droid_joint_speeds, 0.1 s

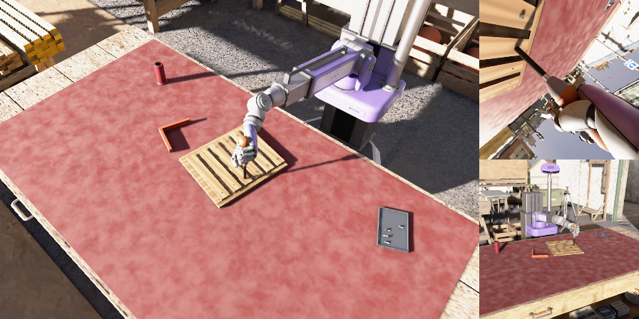R joints 6 99 103 50 -36 -148, 836 -12 160, 96 -27 -13, 23 94 -24, 0, tips 36 65 102, 19 31 73, 6 29 74, -8 26 69, -20 27 68. Torso joints 400. Base. Camera 1391 502 1092, -48 -41 -77, -64 77 0

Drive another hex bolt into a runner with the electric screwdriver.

[0.00, 0.00, 0.000, 0.00, 0.00, 0.00, 1.00, 0.000, 0.000, 0.000, 0.000, 0.000, 0.000, 0.000, 0.000, 0.000, 0.000, 0.000, 0.000, 0.000, 0.000, 0.000, 0.000, 0.000, 0.000, 0.00]
